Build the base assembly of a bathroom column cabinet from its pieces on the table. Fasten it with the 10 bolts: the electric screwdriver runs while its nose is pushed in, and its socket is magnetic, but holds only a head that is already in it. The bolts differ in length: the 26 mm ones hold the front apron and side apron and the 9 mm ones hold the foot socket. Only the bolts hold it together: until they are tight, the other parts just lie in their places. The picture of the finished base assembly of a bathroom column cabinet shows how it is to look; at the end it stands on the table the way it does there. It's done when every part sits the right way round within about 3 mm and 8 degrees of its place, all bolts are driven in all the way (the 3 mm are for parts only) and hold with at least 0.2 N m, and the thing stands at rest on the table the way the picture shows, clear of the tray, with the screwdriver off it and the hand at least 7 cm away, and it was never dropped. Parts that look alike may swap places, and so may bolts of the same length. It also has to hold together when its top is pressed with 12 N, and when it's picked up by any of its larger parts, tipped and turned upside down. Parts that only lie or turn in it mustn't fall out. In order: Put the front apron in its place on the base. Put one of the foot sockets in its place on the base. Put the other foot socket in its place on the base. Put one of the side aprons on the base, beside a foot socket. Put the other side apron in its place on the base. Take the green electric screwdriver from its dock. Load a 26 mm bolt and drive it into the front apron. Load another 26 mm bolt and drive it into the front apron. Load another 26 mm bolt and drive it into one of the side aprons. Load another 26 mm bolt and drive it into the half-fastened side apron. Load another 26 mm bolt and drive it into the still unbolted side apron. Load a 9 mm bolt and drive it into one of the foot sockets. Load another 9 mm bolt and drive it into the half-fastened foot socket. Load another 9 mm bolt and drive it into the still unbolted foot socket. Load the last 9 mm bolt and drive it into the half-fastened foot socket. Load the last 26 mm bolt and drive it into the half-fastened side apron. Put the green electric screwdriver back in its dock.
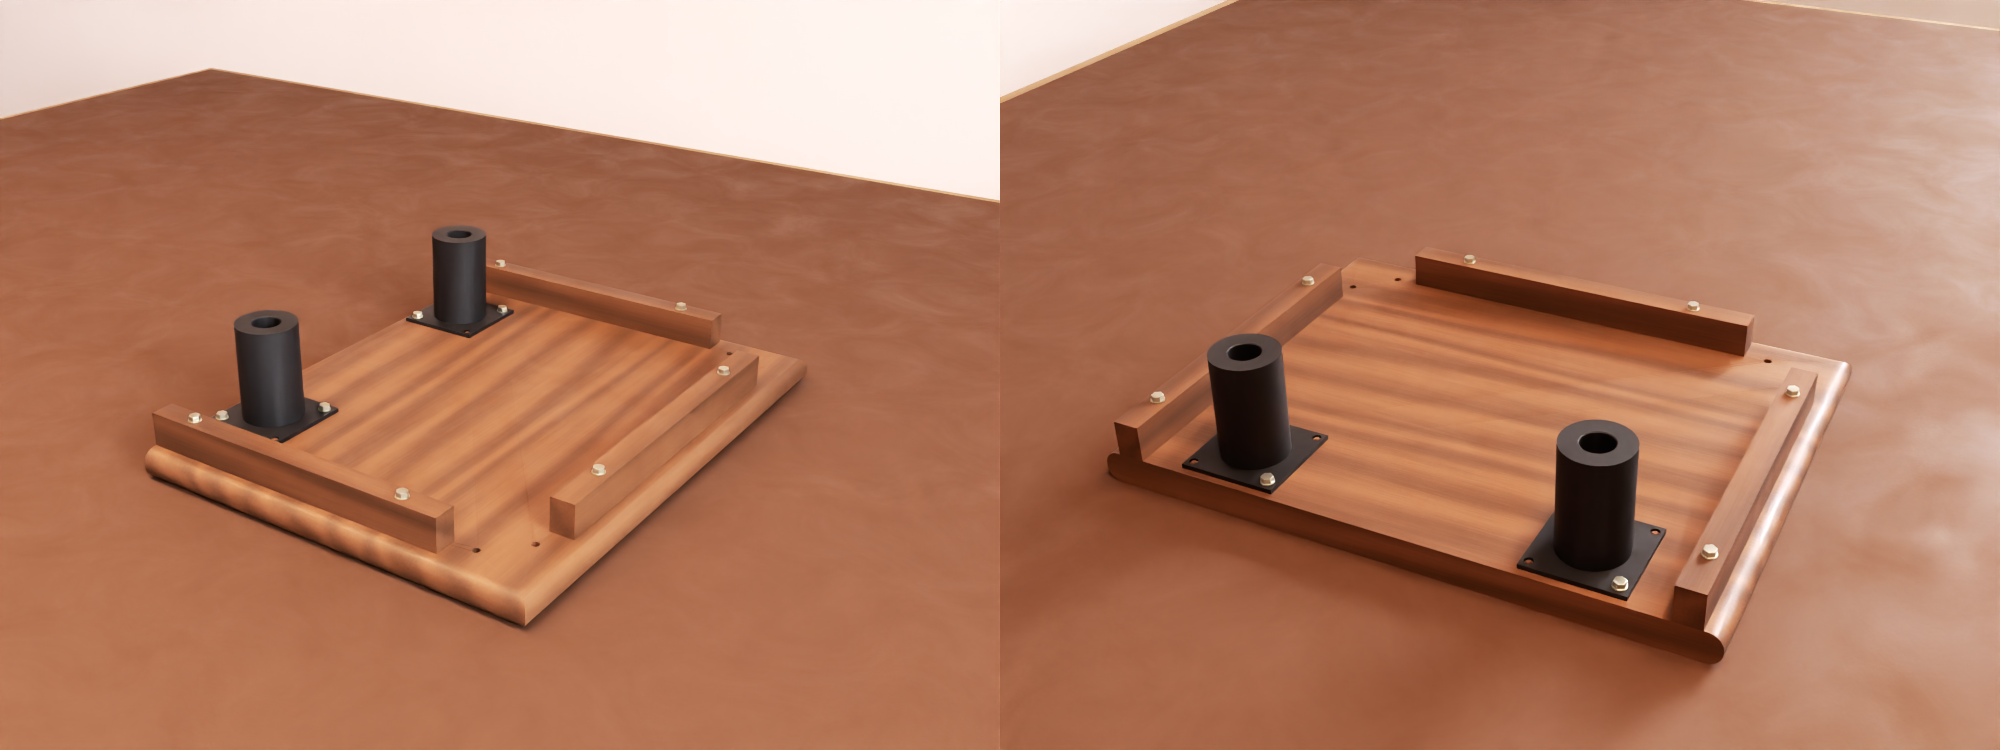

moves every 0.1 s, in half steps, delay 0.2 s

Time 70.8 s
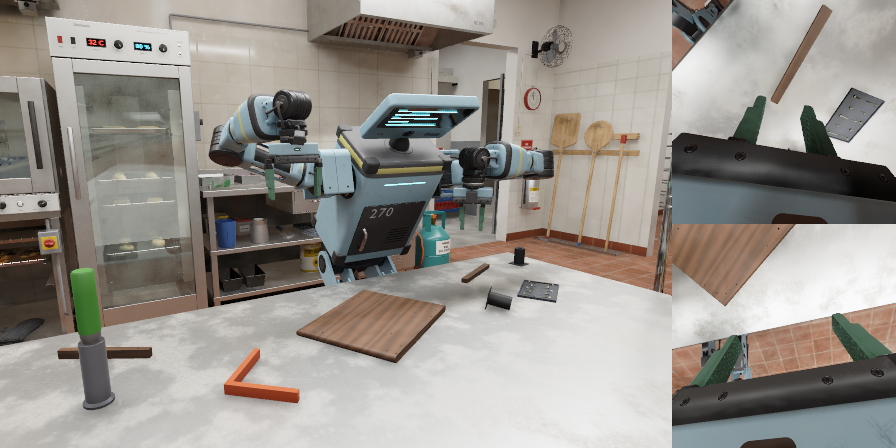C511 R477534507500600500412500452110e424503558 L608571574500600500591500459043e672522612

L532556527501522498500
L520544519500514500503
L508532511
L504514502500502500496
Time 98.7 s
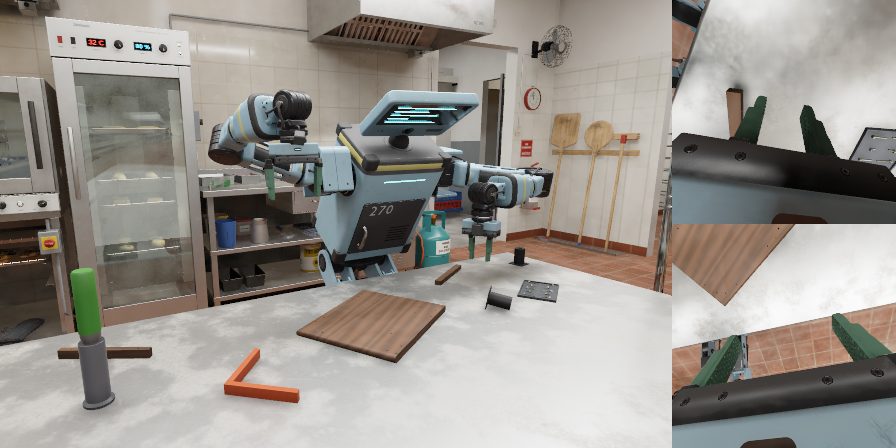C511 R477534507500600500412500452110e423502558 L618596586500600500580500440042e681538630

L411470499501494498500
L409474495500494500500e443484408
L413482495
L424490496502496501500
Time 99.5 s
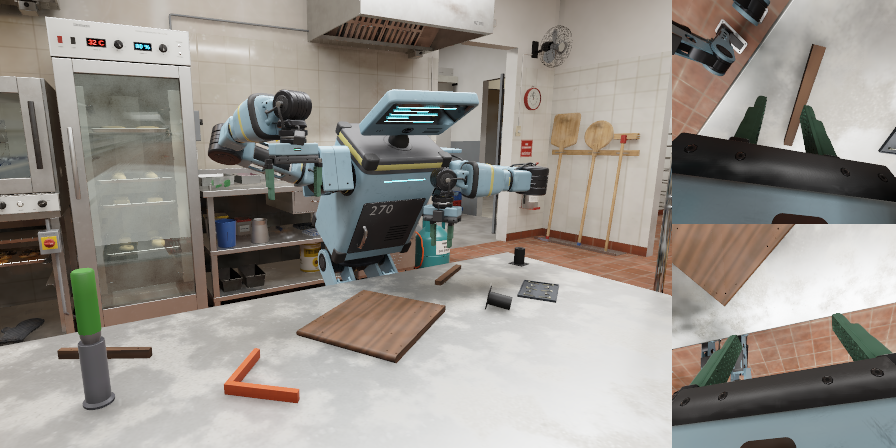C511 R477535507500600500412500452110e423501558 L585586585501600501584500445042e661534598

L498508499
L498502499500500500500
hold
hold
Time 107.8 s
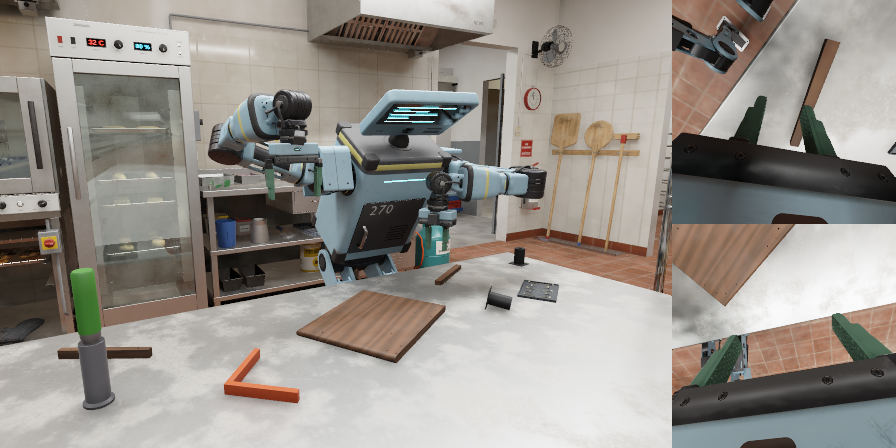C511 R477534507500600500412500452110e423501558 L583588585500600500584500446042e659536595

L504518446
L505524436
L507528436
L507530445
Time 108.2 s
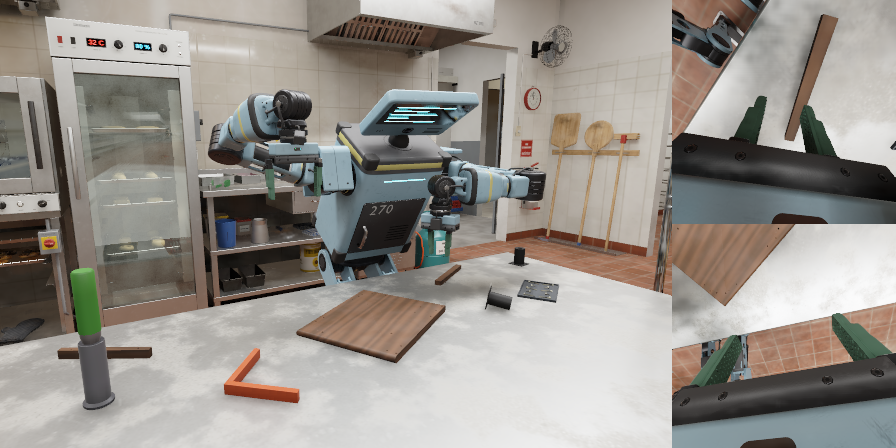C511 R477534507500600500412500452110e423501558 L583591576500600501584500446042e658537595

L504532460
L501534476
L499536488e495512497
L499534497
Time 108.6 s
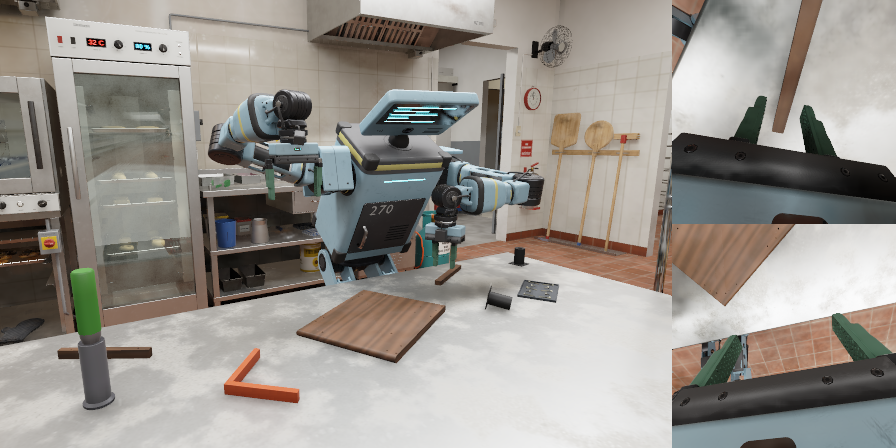C511 R477534507500600500412500452110e423501558 L584598566500600501584500446042e656541594

L500530500
L500522500
L500514500
L500508500
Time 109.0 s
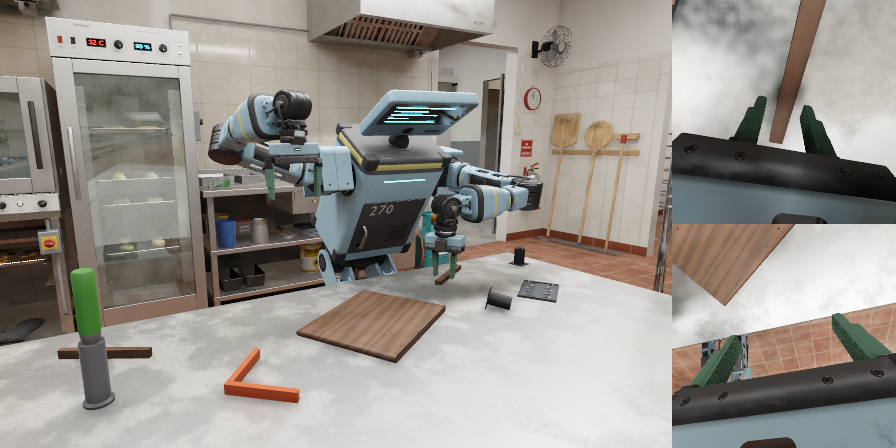C511 R477534507500600500412500452110e423502558 L584605565500600501584500446042e655544594

L500504500500498500500
hold
L500500500500500500460
L500500500500500500460
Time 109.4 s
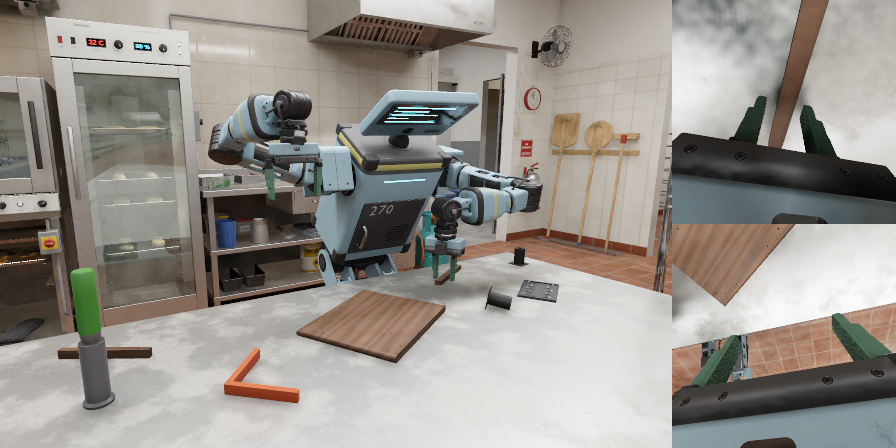C511 R477534507500600500412500452110e423502558 L584607565500600501584500446042e655545594

L500500500500500500468
hold
hold
hold
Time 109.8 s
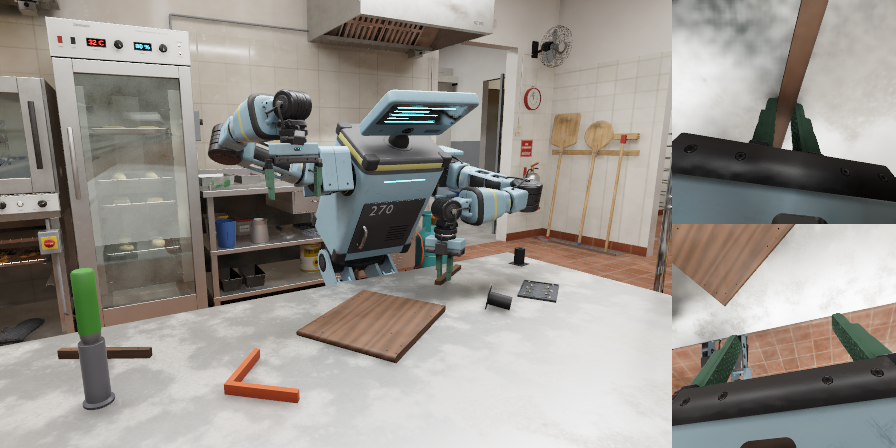C511 R477534507500600500412500452110e423502558 L584607565500600501584500446018e655545594

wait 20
L500498500
L500494500
L500486500
L499474502
L499460502
L500450500
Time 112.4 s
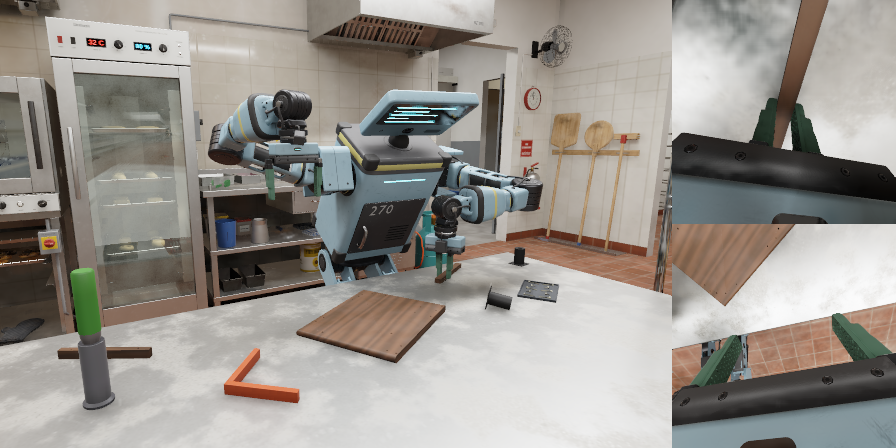C511 R477534507500600500412500452110e423502558 L584604565500600501584500446018e655544594

L500448500
L500460500
L500472500
L500486500
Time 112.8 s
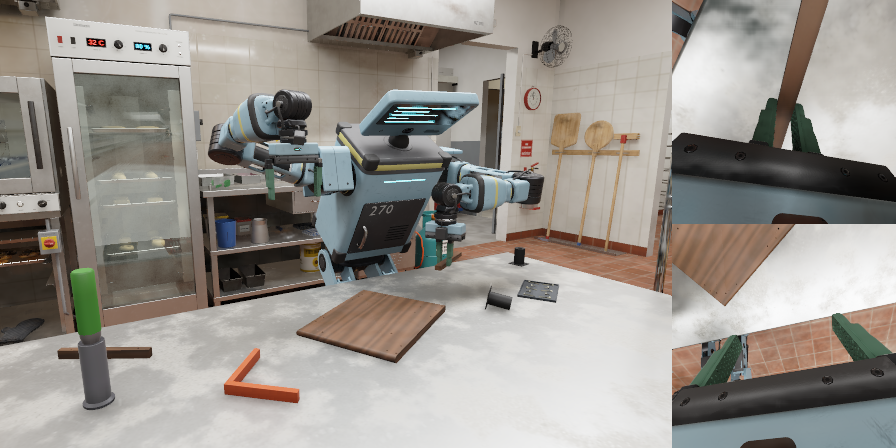C511 R477534507500600500412500452110e423502558 L584594565500600500584500446018e656539593

hold
L500500500
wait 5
R500502500501498498500
R500506500500494496500
R503510499501490494500e495512502
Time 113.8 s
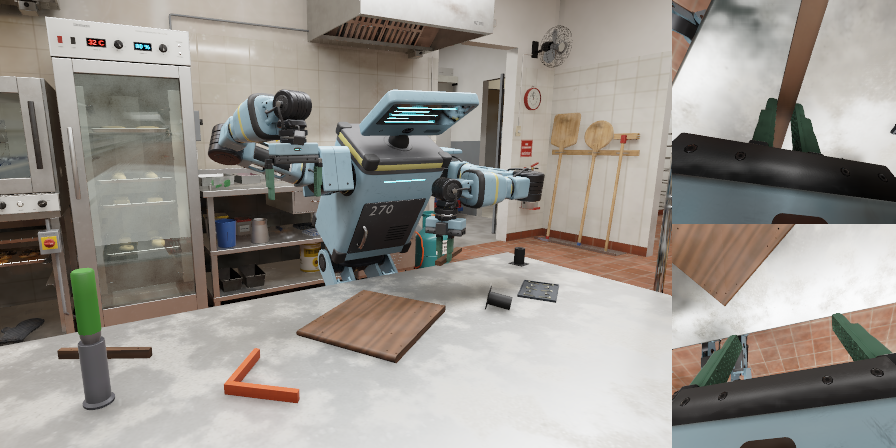C511 R477534507500600500412500452110e423502558 L584592565500600501584500446018e656538593

R505514498503484490500e494514504
R507518499502480487500e490524502 Le500492500
R510522498500476482500e487534498
R517526497499470479500e488540497
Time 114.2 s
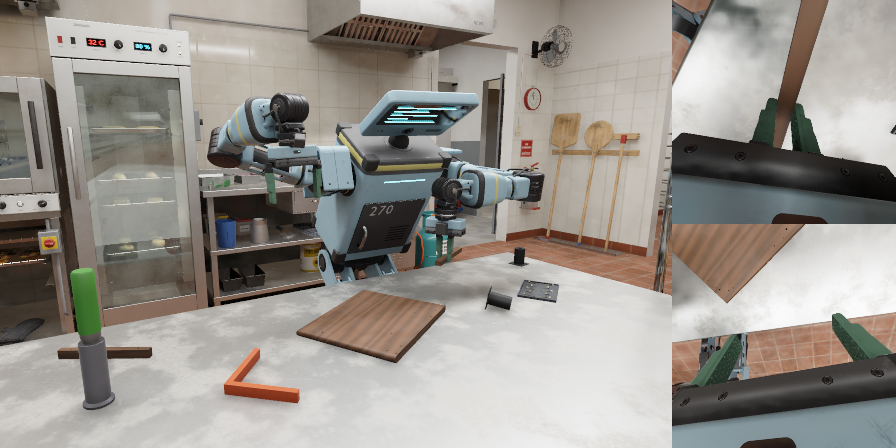C511 R477537507505600501416505446110e422504558 L584592565500600501584500446018e656538593

R524530496500464478500e493544492
R533530496498460477500 L500500500
R539528497495456473500
R550528498492452471500e502550483
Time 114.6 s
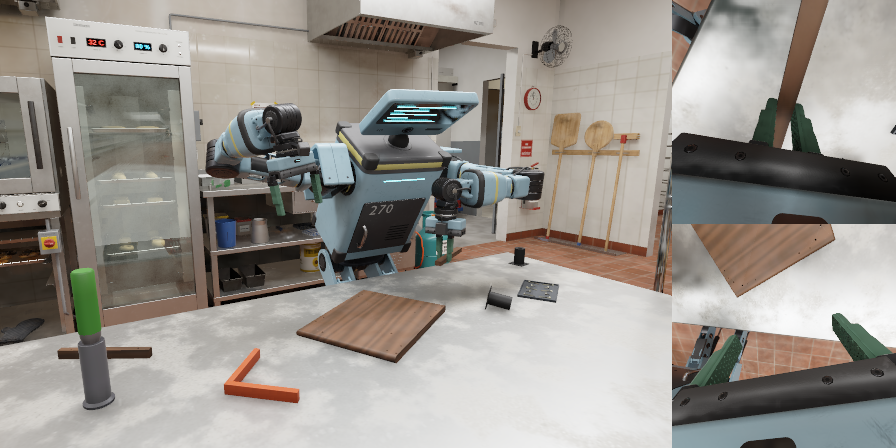C511 R481542507519598504432516429110e420513558 L584592565500600501584500446018e656537593

R561526499488448470500e509550478
R569522500486444469500e515550469
R577518502484442468500e522548464
R585510504482442469500e528540460
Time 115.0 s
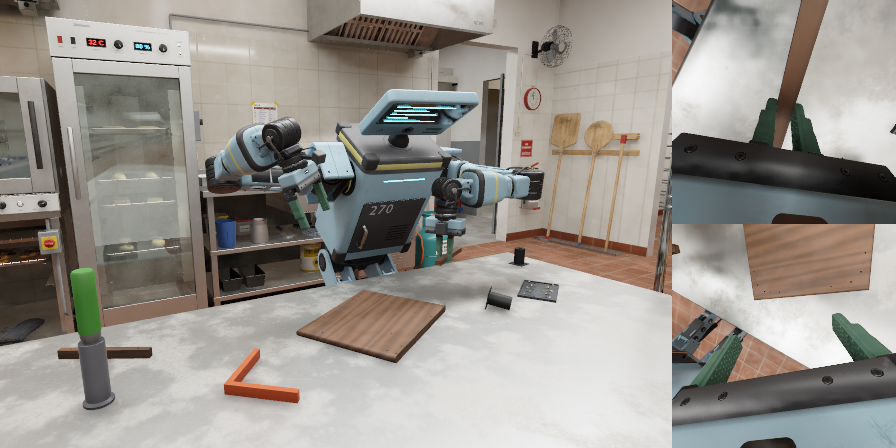C511 R492548506538592509466522408110e421524553 L584592565500600501584500446018e656537593

R590508508479440470500e534532459 Le501506498
R592500512475440470500e537526456
R598490519471436468500e543520452
R596486522471438473500e545508453
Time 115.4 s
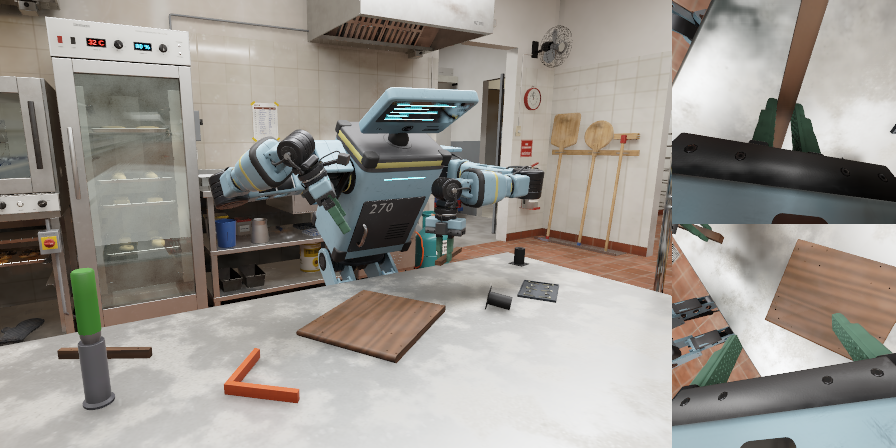C511 R509552507552584517513512402110e427534545 L584592565500600501584500446018e656536593

R588490525472444475500e546502456
R583486527473448478500e546496460
R575486530474450481500e544490464
R568486529474454481500e543484467
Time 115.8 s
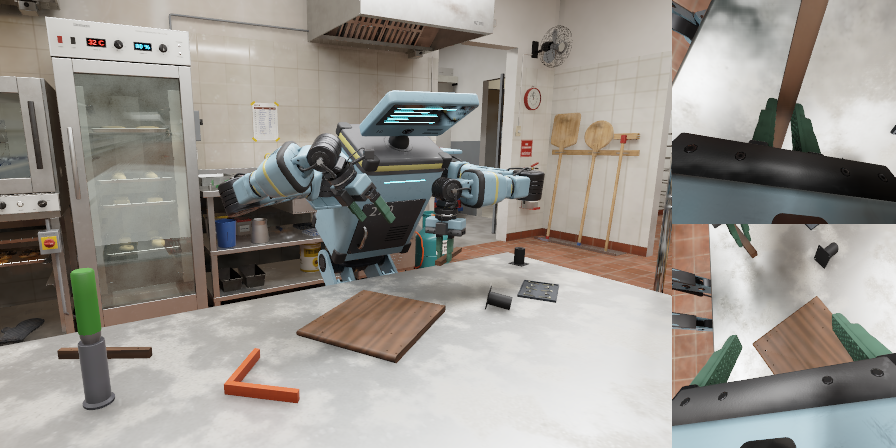C511 R530549512559577526556485418110e437536534 L584592565500600501584500446018e656537593

R562490528475458483500e538484472
R553488528478462487500e536480476
R543490526481468489500e532480480
R534492521485474490500
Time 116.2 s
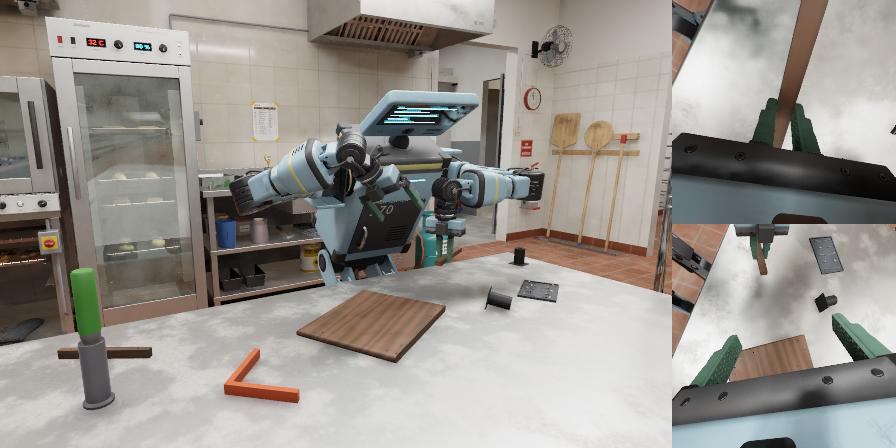C511 R545546518558574532577463448110e446534527 L584592565500600501584500446018e656537593

R525494517487480494500e521486488
R519496511489484495500
R512498508493490496500
R505500503
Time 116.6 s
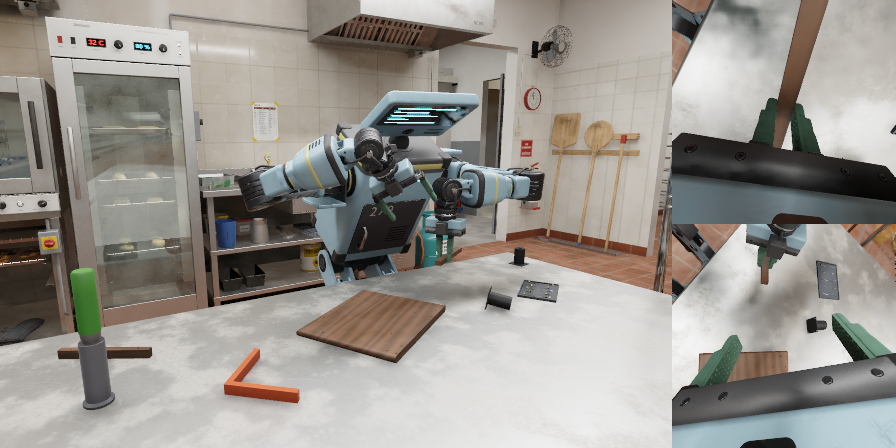C511 R553545523556575535583452470110e453530523 L584591565500600501584500446018e656537593

hold
hold
hold
hold
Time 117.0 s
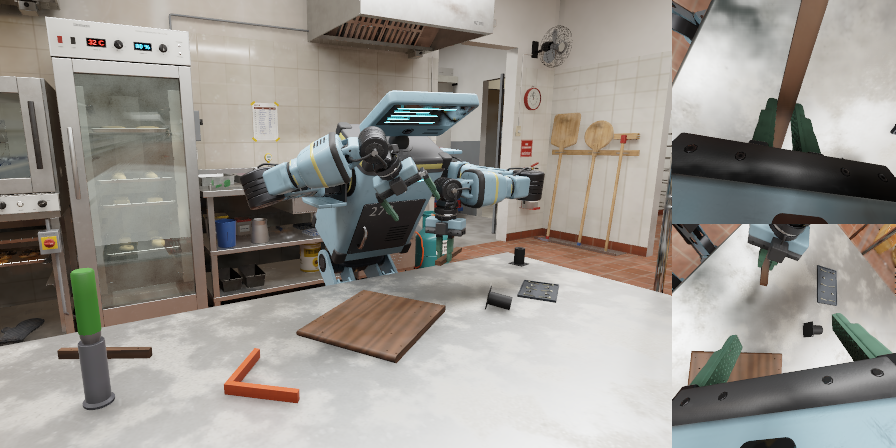C511 R555544524556575535583450475110e454530523 L584592565500600501584500446018e656537593

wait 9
L500498500500502500500
L497496496496508500500
L497492492492516498500
L495486487489524499500
L493482483485532499500
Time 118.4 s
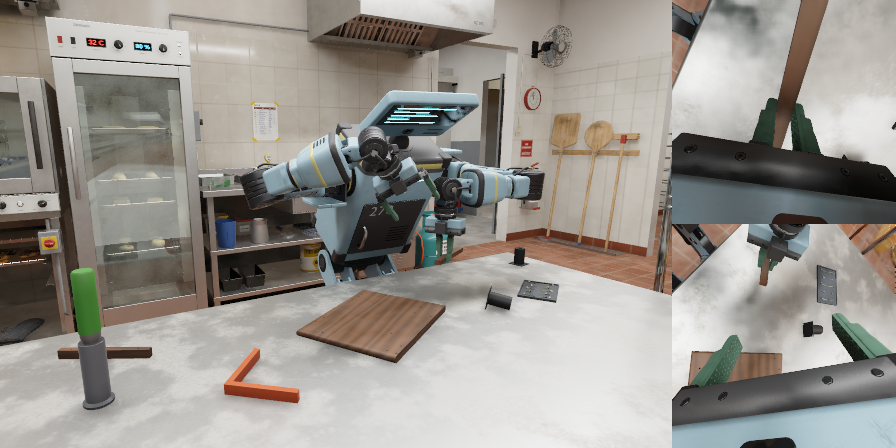C511 R555544524556575535583450475110e454530523 L584591564500600498582499443018e656537593

L492476480481540497500
L490472480479544498500
L488472479479546498500e505478504
L489474477479548498500
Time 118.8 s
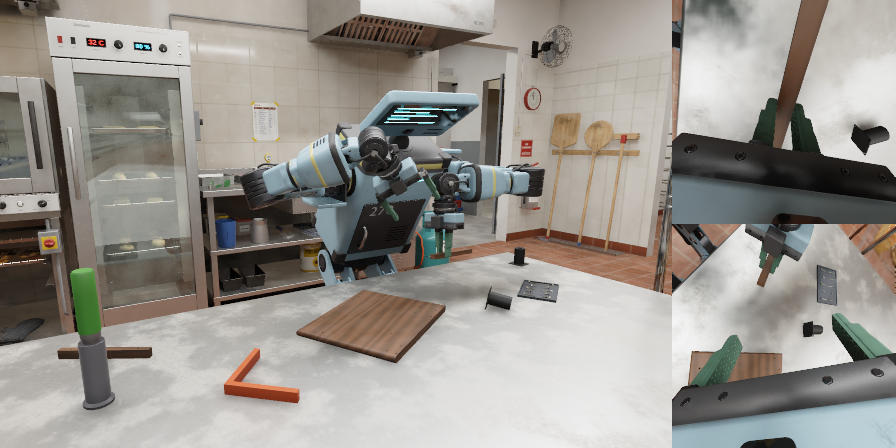C511 R555544524556575535583450475110e454530523 L582587561500599486564490424018e656534592

L486474478478546500500
L485472480479546503500
L485470480480546504500
L483472480481546506500
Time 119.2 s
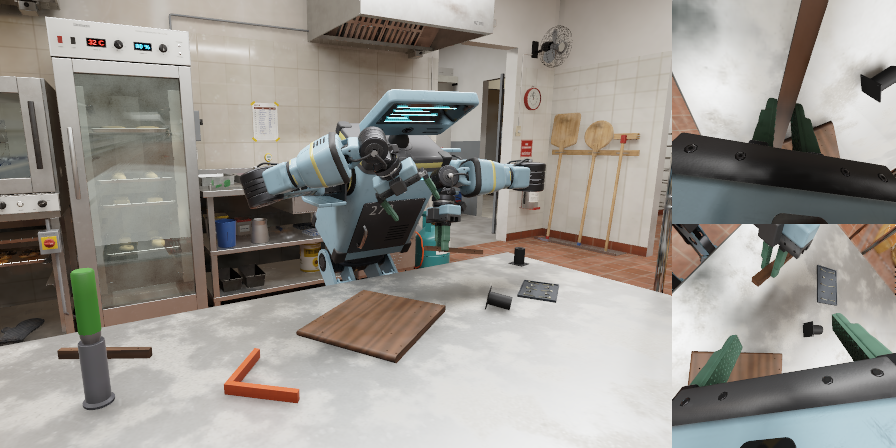C511 R555544524556575535583450475110e454529523 L580581556492596471534476409018e657530594

L482470482481546511500
L481470484482546514500e525504526
L483472485484546514500
L481472484484546514500
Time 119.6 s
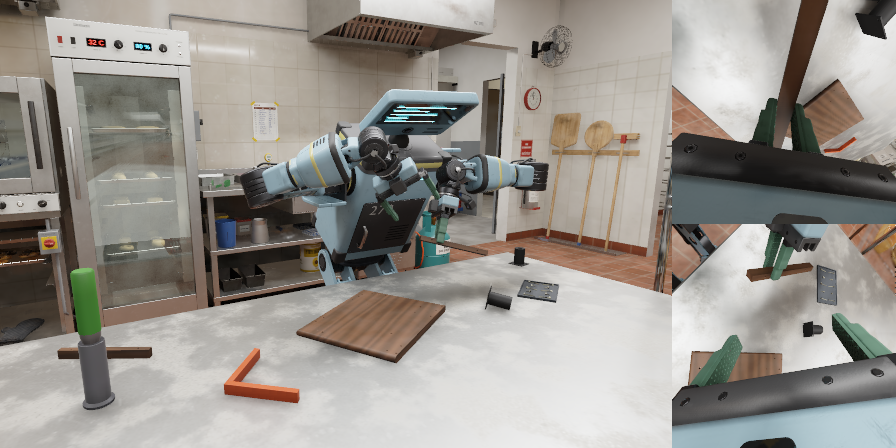C511 R555544524556575535583450475110e454529523 L576574552475590464503463407018e661530597

L481472484484548514500
L482470487483548516500
L482470487485546517500
L483470489489546517500
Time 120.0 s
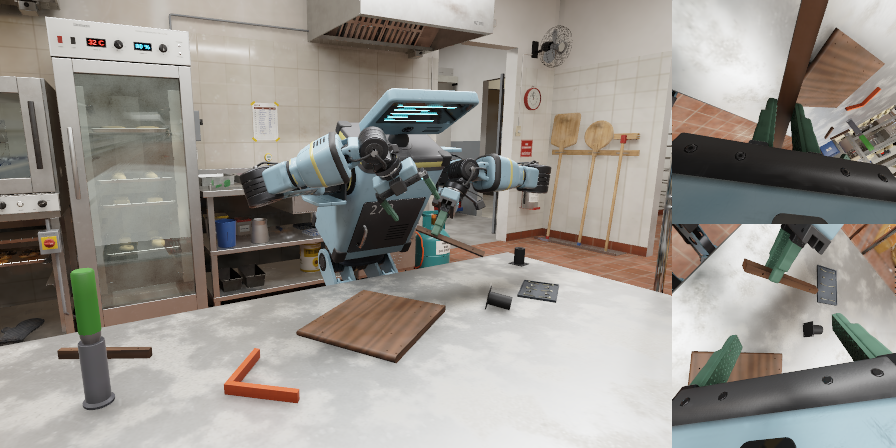C511 R555544524556575535583450475110e454529523 L572568548453582466476451416018e665533602

L483470489493546519500
L483472489494548522500
L485472490496548522500
L487470494498548521500
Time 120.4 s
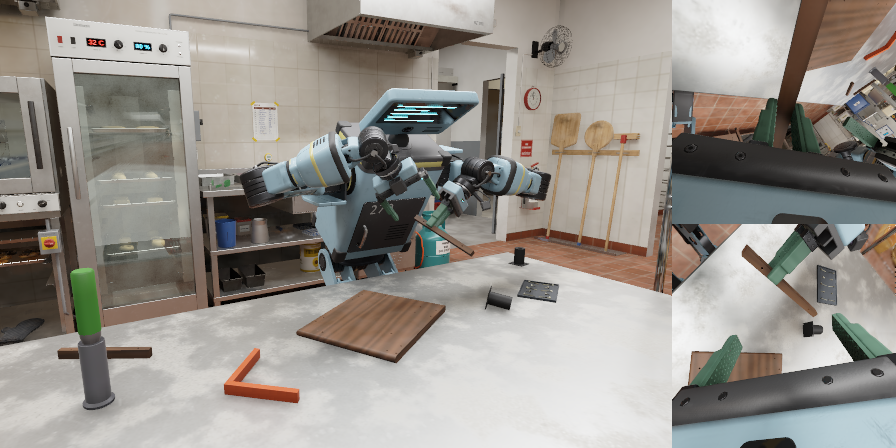C511 R555544524556575535583450475110e454529523 L568561546432571481457441432018e665538603

L487468494498546521500
L487470494497544521500
L487474494497540519500
L491480496497532514500e464504469
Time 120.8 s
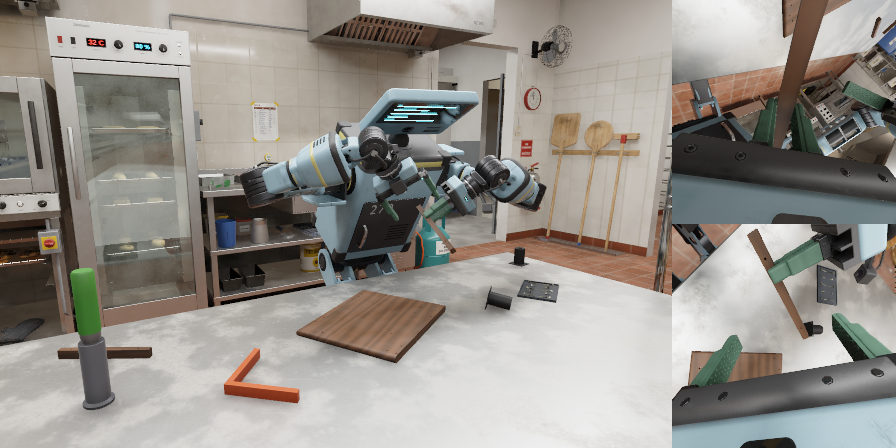C511 R555544524556575535583450475110e454529523 L565555544419559507446432450018e659545597

L495486496499522511500
L497490496499514506500
L498494499
hold
